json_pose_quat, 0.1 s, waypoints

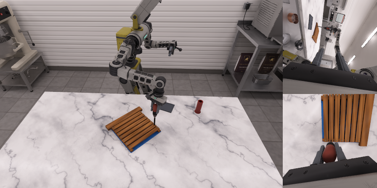R 355 -568 179, -7 -19 -98, -94 34 0, 32. L 309 142 238, 0 -100 1, 0 1 100, 40. Base. Camera 524 -1324 987, -25 72 -65, 95 32 -1
{"right": {"position": [0.355, -0.568, 0.179], "rotation": [0.085, 0.570, -0.815, 0.060], "gripper": 0.032}, "left": {"position": [0.309, 0.142, 0.238], "rotation": [0.711, 0.704, -0.002, 0.000], "gripper": 0.040}, "base": [0.000, 0.000, 0.000]}

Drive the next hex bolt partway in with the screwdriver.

{"right": {"position": [0.376, -0.582, 0.199], "rotation": [0.086, 0.573, -0.813, 0.060], "gripper": 0.000}}
